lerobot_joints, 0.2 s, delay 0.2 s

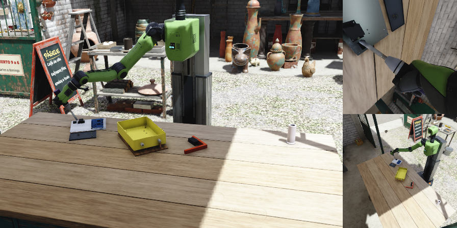R joints 32 32 64 -52 -58, 628 -560 905, 11 -88 -47, 87 31 -38, 0, tips 37 65 102, 20 35 72, 5 34 71, -9 30 67. Torso joints 717. Base. Camera 2065 973 1590, -82 -43 -37, -45 89 -3
{"j1.pos": 32.0, "j2.pos": 31.6, "j3.pos": 63.8, "j4.pos": -52.4, "j5.pos": -57.7, "grip.pos": 0, "thumb_x.pos": 36.6, "thumb_y.pos": 65.3, "thumb_z.pos": 101.8, "index_x.pos": 19.6, "index_y.pos": 34.9, "index_z.pos": 72.0, "middle_x.pos": 5.3, "middle_y.pos": 34.0, "middle_z.pos": 71.1, "ring_x.pos": -8.9, "ring_y.pos": 29.9, "ring_z.pos": 67.0, "t1.pos": 717.1, "forward.pos": 0.0, "left.pos": 0.0, "turn_left.pos": 0.0}

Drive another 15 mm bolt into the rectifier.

{"j1.pos": 32.6, "j2.pos": 32.1, "j3.pos": 66.2, "j4.pos": -55.8, "j5.pos": -57.2, "grip.pos": 0, "thumb_x.pos": 34.2, "thumb_y.pos": 72.5, "thumb_z.pos": 97.5, "index_x.pos": 21.9, "index_y.pos": 42.9, "index_z.pos": 56.0, "middle_x.pos": 5.7, "middle_y.pos": 44.0, "middle_z.pos": 55.1, "ring_x.pos": -10.7, "ring_y.pos": 42.6, "ring_z.pos": 50.8, "t1.pos": 717.2, "forward.pos": 0.0, "left.pos": 0.0, "turn_left.pos": 0.0}
